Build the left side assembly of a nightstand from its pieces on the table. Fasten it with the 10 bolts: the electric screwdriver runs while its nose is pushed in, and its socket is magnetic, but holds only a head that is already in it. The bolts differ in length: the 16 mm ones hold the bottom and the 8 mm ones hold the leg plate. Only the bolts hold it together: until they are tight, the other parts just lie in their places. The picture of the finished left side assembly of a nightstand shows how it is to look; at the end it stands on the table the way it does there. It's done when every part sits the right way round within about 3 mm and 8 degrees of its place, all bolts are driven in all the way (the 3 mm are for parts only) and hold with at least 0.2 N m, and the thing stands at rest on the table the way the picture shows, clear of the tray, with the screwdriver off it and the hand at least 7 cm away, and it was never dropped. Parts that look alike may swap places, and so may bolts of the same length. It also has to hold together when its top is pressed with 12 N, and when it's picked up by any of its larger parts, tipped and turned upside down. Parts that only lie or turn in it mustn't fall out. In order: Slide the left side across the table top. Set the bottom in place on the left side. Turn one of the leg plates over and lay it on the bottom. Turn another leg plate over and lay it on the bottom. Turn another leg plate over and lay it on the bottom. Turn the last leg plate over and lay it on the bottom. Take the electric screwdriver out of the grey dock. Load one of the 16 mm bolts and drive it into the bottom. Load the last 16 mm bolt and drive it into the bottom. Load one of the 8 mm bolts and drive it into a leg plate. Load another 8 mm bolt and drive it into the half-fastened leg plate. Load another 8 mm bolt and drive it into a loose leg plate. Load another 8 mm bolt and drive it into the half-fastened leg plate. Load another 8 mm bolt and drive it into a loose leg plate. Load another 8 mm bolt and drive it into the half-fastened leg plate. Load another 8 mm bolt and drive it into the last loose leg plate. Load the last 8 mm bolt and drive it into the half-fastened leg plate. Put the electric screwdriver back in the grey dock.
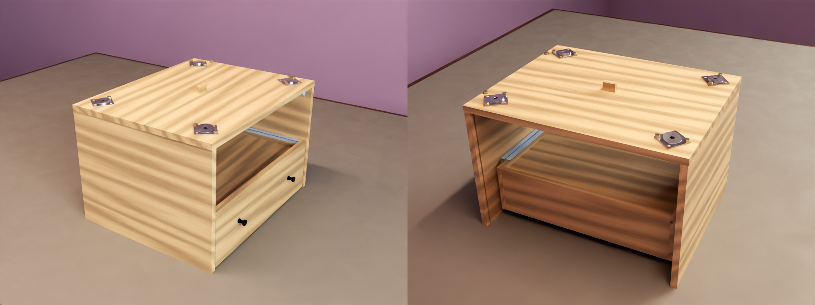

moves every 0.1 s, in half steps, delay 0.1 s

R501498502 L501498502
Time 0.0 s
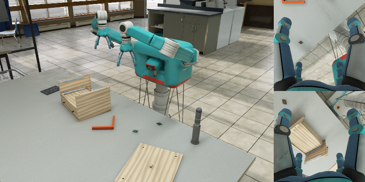C525 R438607681500600500572500430126t500427623i572500623m500572623r428500623e420587742 L484614606500600500428500570126t500573623i573500623m500427623r427500623e545583574

hold
R501496502
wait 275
L501494502
R501486502 L501484502
R502468503e501472502 L502468503e498480501
R504456502e502456503 L502456503e500466500
R504454502e501454504 L503454500e499462498
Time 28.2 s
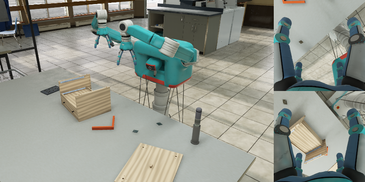C525 R438604681500600500572500430126t500427623i572500623m500572623r428500623e420585742 L484611606500600500428500570126t500573623i573500623m500427623r427500623e544581575

R501466502e500464503 L503466500
R499480498 L500482500
hold
hold
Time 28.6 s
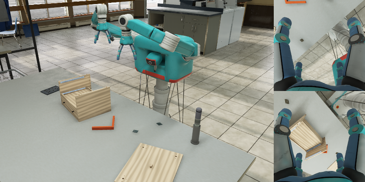C525 R438597681500600500572500430126t500427623i572500623m500572623r428500623e420577742 L484604606500600500428500570126t500573623i573500623m500427623r427500623e545574575

hold
hold
L501496502
hold
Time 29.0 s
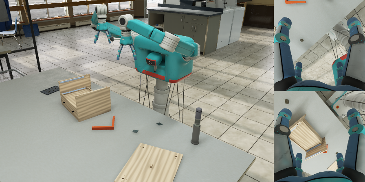C525 R438597681500600500572500430126t500427623i572500623m500572623r428500623e420578742 L484604606500600500428500570126t500573623i573500623m500427623r427500623e545574575

R501498502
hold
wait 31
L504496499
L510496493
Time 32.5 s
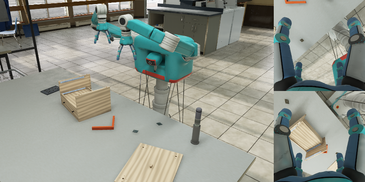C525 R438597681500600500572500430126t500427623i572500623m500572623r428500623e420578742 L484604606500600500428500570126t500573623i573500623m500427623r427500623e544574575

L518496484e520492487
L528496477e537482483
L531496472e543478481
L533496471e546478481
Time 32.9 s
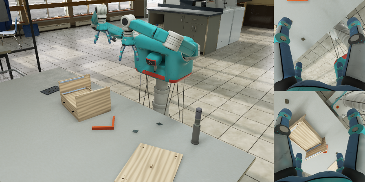C525 R438597681500600500572500430126t500427623i572500623m500572623r428500623e420578742 L487604603500600500428500570126t500573623i573500623m500427623r427500623e549572572

L529496476e541480485
L521496482
R501496502 L513496490e518490497
hold
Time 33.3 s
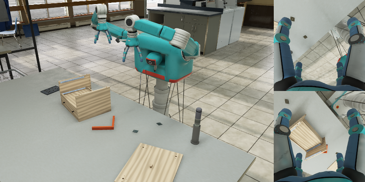C525 R438597681500600500572500430126t500427623i572500623m500572623r428500623e420577742 L493604597500600500428500570126t500573623i573500623m500427623r427500623e557569569

L503496500
hold
hold
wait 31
R502496499 L503496500 B494500505
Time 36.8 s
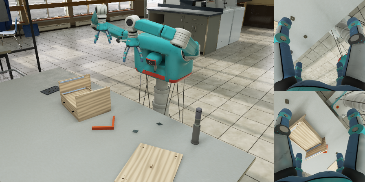C525 R438597681500600500572500430126t500427623i572500623m500572623r428500623e420578742 L494604597500600500428500570126t500573623i573500623m500427623r427500623e558568569

R502496489500496500500 L511496494500496500500 B482500518
R511494477498492501500 L531494492498492501500 B468499534
R516494464498490501500 L547494486498490501500 B456499547
R517496457500488500500 L548496482500490500500 B448500556
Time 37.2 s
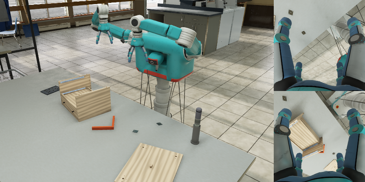C525 R443597678501600500577500436126t500427623i572500623m500572623r428500623e422577739 L505604598500600500423500564126t500573623i573500623m500427623r427500623e571568575

R515500460500490500500 L540498484500490500500 B445501562
R512498470498494501500 L530498487500492500500 B449502564
R508498482500496500500 L519496492 B457503562
R502498495 L503498496 B469504554
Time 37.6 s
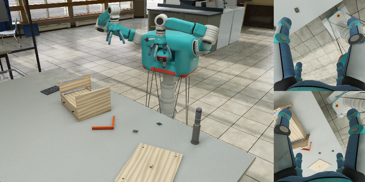C525 R463597675500600500588500452126t500427623i572500623m500572623r428500623e431577731 L539604609500600500412500548126t500573623i573500623m500427623r427500623e607568594

R492500511500504500500 L485498501500502500500 B483505541
R484500527500508500500 L465500505500508500500 B490505524
R476498545500512500500 L449500508502514499500 B486505501
R476496566500516500500 L440494523500516500500 B475505483
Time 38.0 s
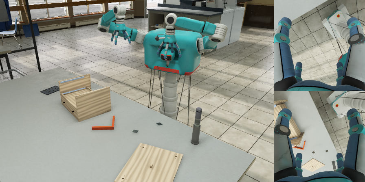C525 R470597677500600500590500457126t500427623i572500623m500572623r428500623e434577730 L549604614500600500410500543126t500573623i573500623m500427623r427500623e618568605

R485492574498516501500 L445490535498516501500 B464504476
R492494557498512501500 L461492530498512501500 B455502469
R489496541500510500500 L464498518500510500500 B448501457
R486500542502510499500 L460500519500510500500 B442501446
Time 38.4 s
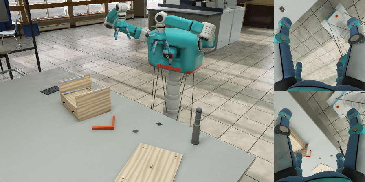C525 R471597708500600500581500441126t500427623i572500623m500572623r428500623e446577771 L537603632500600500420500560126t500573623i573500623m500427623r427500623e604568617

R489498548500510500500 L463496528498510501500 B438500437
R495494544498508501500 L471494528498508501500 B436499433
R500494534500506500500 L477496523498506501500 B437497427
R497498525502506499500 L479500516500504500500 B441497425
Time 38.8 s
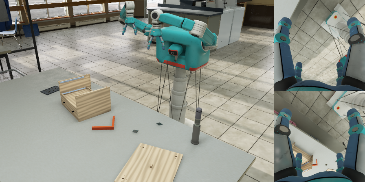C525 R488597758500600499563499423126t500427623i572500623m500572623r428500623e476578821 L534603668500600500437500577126t500573623i573500623m500427623r427500623e597568639

R496498517 L485500510500504500500 B447497424
R500498506 B454496428
R502498490501498501500 L506496494501498501500 B463495435
R496498479501496501500 L508498483503496500500 B474495443
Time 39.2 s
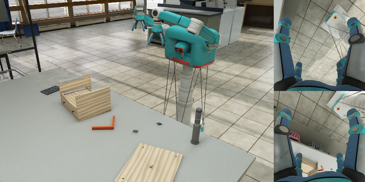C525 R508597793500600500550499413126t500427623i572500623m500572623r428500623e507578856 L538604696500600499450501587126t500573623i573500623m500427623r427500623e597568659

R492498471500494500500 L514500477501494499500 B486495454
R489498461500492500500 L519500469500492500500 B498494469
R489498454500490500500 L524498465500490500500e530494471 B509494477
R490498461501492498500 L519498469500490500500 B521494479
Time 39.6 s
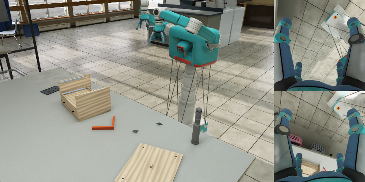C525 R516597803500600500545500410126t500427623i572500623m500572623r428500623e518578866 L540604705500600500456500590126t500573623i573500623m500427623r427500623e595569661

R493498480 L509498484 B532494477
R493498493500498500500 L499498494 B542493476
R497498501 L496498499 B550493469
R504498509498502499500 L493498507501502498500 B557493462
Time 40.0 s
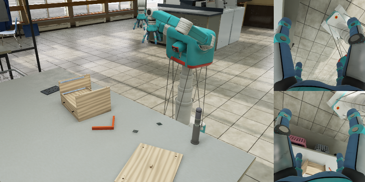C525 R508597804500600500537500407126t500427623i572500623m500572623r428500623e515578867 L524604705500600500463500593126t500573623i573500623m500427623r427500623e574568655

R507498516498506499500 L491498516500506500500 B563491457
R507498517500506500500 L489498517 B567491453
R507498514500504500500 L492498514500504500500 B569489451
R506498511500502500500 L498498512 B568488453
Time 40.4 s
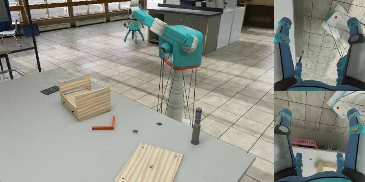C525 R494597815500600500516500401126t500427623i572500623m500572623r428500623e515578875 L489604714500600500483500599126t500573623i573500623m500427623r427500623e529568656

R502498507 B566487456
R499496504500498500500 B563486461
R492496500 L503496497500496500500 B558485467
R489498496500496500500 L504496490500494500500 B550484474
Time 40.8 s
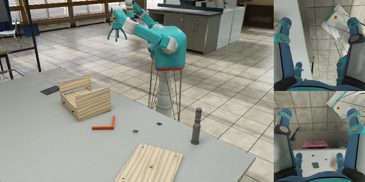C525 R483597826500600500498500400126t500427623i572500623m500572623r428500623e514578881 L460604728500600500502500600126t500573623i573500623m500427623r427500623e483568665

R487498492500494500500 L506496487500494500500 B541483484
R485496489500492500500e481496490 L510496481500494500500 B531482495
R481494485500490502500 L512494475500492500500 B520482505
R481496481500490502500 L511494473500490502500
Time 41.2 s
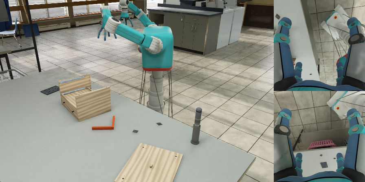C525 R469597834501600500488500401126t500427623i572500623m500572623r428500623e509578883 L437604738501600500512500599126t500573623i573500623m500427623r427500623e457568671

R481496481500492502500 L511494472500490502500
R489496485 L507496480
R504498502500502500500 L502500504500502500500
R513498513500504500500 L499498516
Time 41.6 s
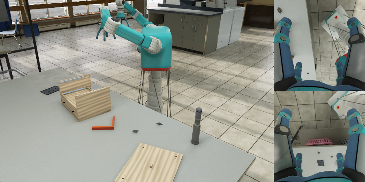C525 R461597828500600500497500400126t500427623i572500623m500572623r428500623e498578880 L436604730500600500503500600126t500573623i573500623m500427623r427500623e457568664

R513498509 L501496512500504500500
R508496503 L502496504
R504498500
R504498502500502500500
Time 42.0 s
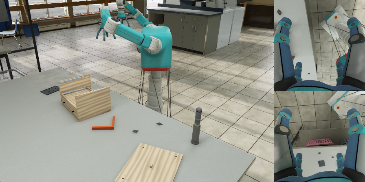C525 R463597830500600500495500400126t500427623i572500623m500572623r428500623e500578881 L436604733500600500505500600126t500573623i573500623m500427623r427500623e457568666

hold
R502498498500500500500 B500500500
hold
hold
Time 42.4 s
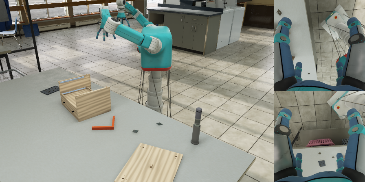C525 R463597830500600500495500400126t500427623i572500623m500572623r428500623e501578882 L436604733500600500505500600126t500573623i573500623m500427623r427500623e457568666

hold
hold
R502496500
hold
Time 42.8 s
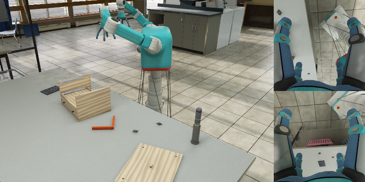C525 R463597830500600500495500400126t500427623i572500623m500572623r428500623e500578882 L436604733500600500505500600126t500573623i573500623m500427623r427500623e457568666

hold
hold
hold
R502496500
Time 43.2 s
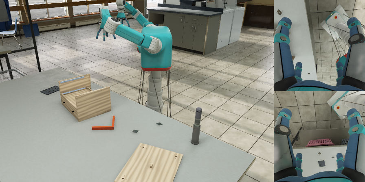C525 R463597830500600500495500400126t500427623i572500623m500572623r428500623e501578882 L436604733500600500505500600126t500573623i573500623m500427623r427500623e457568666

hold
hold
hold
B501500501
R498496496500498500500 L502498496 B503500507
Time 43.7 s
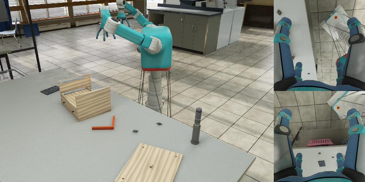C525 R463597830500600500495500400126t500427623i572500623m500572623r428500623e501578882 L436604733500600500505500600126t500573623i573500623m500427623r427500623e457568666

R491496489500496500500 L503498488500496500500 B507500518
R480498480500494500500 L504498474500492500500 B511501531
R473498471500490500500 L506496462500490500500 B515501544
R472498466500488500500 L507496461500490500500 B519503552
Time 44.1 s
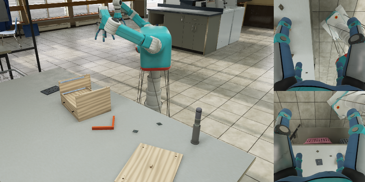C525 R452597824500600499504499400126t500427623i572500623m500572623r428500623e489578879 L434604724500600500496500600126t500573623i573500623m500427623r427500623e458568660

R474498468500490500500 L505498464500490500500 B523504561
R481496470500492500500 L508498467500492500500 B527506566
R488496474 L509498473500494498500 B529508566
R495498482500498500500 L508496482 B531511563
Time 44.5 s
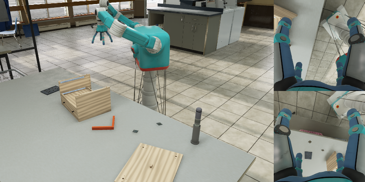C525 R427597802500600500527499404126t500427623i572500623m500572623r428500623e449578862 L433604702500600500473500596126t500573623i573500623m500427623r427500623e469568641

R503498493 L503498493500500500500 B533513556
R506498501499502502500 L499498502500504500500 B533515556
R507496499 L499496497 B532517557
R508496495 L502496492 B531519554
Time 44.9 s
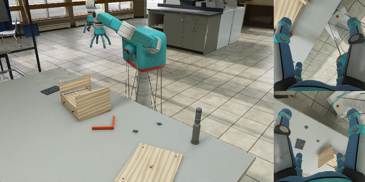C525 R400597768500600499552499415126t500427623i572500623m500572623r428500623e408578836 L433604673500600500448500585126t500573623i573500623m500427623r427500623e483568627

R509496494 L505498493 B529522551
R508498499500502500500 L502498497500502500500 B527524548
R510496504500504500500 L501496498 B525526543
R510496507500504500500 L497496500500504500500 B522528535
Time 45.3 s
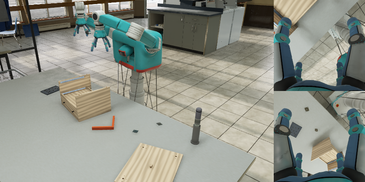C525 R386597738500600499569499427126t500427623i572500623m500572623r428500623e377577805 L438604651500600500431500573126t500573623i573500623m500427623r427500623e497569617

R508498514500506500500 L491498503500506500500 B518530527
R508498522500508500500 L488496508498508501500 B514531518
R507496525500508500500 L486496511498508501500 B510533508
R506496528500508500500 L482496513500508500500 B506534498
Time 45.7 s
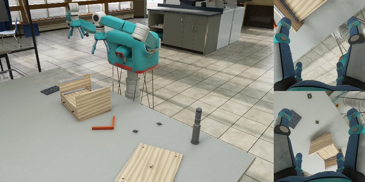C525 R380597720500600500575500434126t500427623i572500623m500572623r428500623e360577782 L440604639500600500425500566126t500573623i573500623m500427623r427500623e505569613

R505496534500508500500 L481496514500508500500 B501535488
R504496534500508500500 L480496517497508500500
L491494514
R503498488500496500500 L514496495500496500500
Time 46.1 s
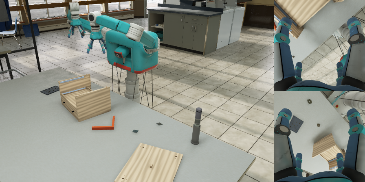C525 R380597728500600500569500428126t500427623i572500623m500572623r428500623e360577789 L432604642500600500431500572126t500573623i573500623m500427623r427500623e497569614

R502498473500494500500 L519500482503494500500
hold
R502496506 L503496508
R501496512 L499496508
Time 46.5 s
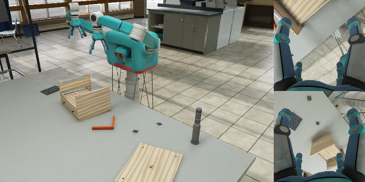C525 R380597724500600500572500431126t500427623i572500623m500572623r428500623e359577785 L436604640500600500428500569126t500573623i573500623m500427623r427500623e501569613

R500498507500502500500 L495498504500502500500
R500498503 L496498501
R501498502 L501498502 B500500500
L504496502
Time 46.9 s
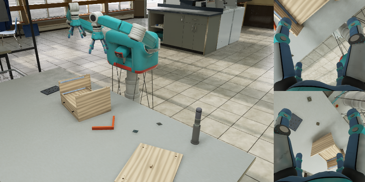C525 R380597725500600500572500430126t500427623i572500623m500572623r428500623e359577786 L435604641500600501429500570126t500573623i573500623m500427623r427500623e500569614

hold
hold
hold
hold
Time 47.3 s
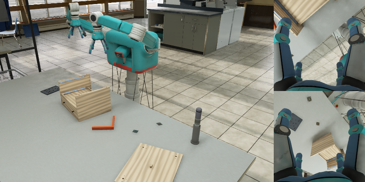C525 R380597725500600500572500430126t500427623i572500623m500572623r428500623e359577786 L436604641500600500429500570126t500573623i573500623m500427623r427500623e500569614

hold
hold
hold
R501496502
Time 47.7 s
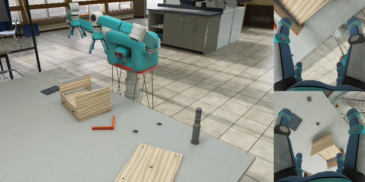C525 R380597725500600500572500430126t500427623i572500623m500572623r428500623e359577786 L436604641500600500429500570126t500573623i573500623m500427623r427500623e500569614

hold
hold
hold
hold
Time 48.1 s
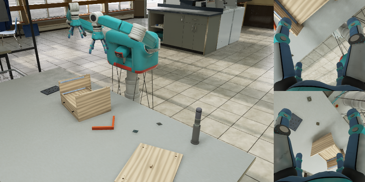C525 R380597725500600500572500430126t500427623i572500623m500572623r428500623e359577786 L436604641500600500429500570126t500573623i573500623m500427623r427500623e500569614

hold
hold
hold
hold
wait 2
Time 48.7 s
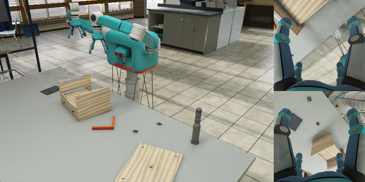C525 R380597725500600500572500430126t500427623i572500623m500572623r428500623e359577786 L436604641500600500429500570126t500573623i573500623m500427623r427500623e500569614

hold
Li505500498r495500498
Li512500494r488500494
Li516500491r484500491
hold
Li511500492r489500492
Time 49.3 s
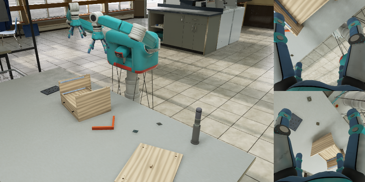C525 R380597725500600500572500430126t500427623i572500623m500572623r428500623e359577786 L436604641500600500429500570126t500573623i583500618m500427623r417500618e500569614

Li509500493r491500493
hold
hold
hold
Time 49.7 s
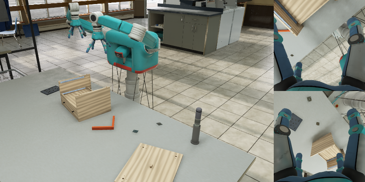C525 R380597725500600500572500430126t500427623i572500623m500572623r428500623e359577786 L436604641500600500429500570126t500573623i595500610m500427623r405500610e500569614

Li501500499r499500499
Ri502500499r498500499
Ri508500496r492500496
Ri516500491r484500491
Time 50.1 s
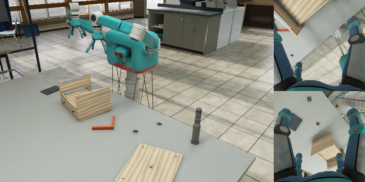C525 R380597725500600500572500430126t500427623i573500623m500572623r427500623e359577786 L436604641500600500429500570126t500573623i596500609m500427623r404500609e500569614

Ri516500491r484500491
Ri515500490r485500490
Ri511500492r489500492
hold
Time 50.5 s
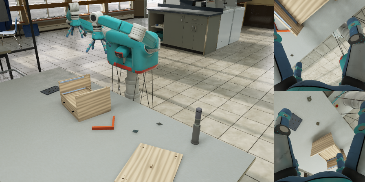C525 R380597725500600500572500430126t500427623i590500614m500572623r410500614e359577786 L436604641500600500429500570126t500573623i596500608m500427623r404500608e500569614

hold
hold
hold
hold
